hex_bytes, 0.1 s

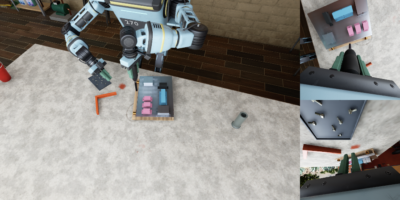R -289 795 762, 65 66 -38, 47 5 88, 10. L -103 626 632, 0 100 0, -55 0 -84, 37. Base. Camera 857, -3 81 59, 100 3 0

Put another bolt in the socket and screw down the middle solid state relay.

8777E37D37E79647D0E8687B81F85D800800800C05800800800
